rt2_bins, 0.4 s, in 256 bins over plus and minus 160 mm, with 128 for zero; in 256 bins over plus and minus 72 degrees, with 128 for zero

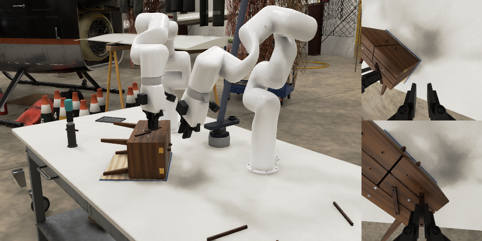R 428 115 209, 0 0 -100, -11 99 0, 8. L 415 305 227, 1 -44 -90, 6 90 -43, 20. Camera 1190 1366 635, -56 -78 -27, -81 58 -2

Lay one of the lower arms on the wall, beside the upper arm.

0 128 128 125 127 128 128 254 142 193 105 140 127 127 198
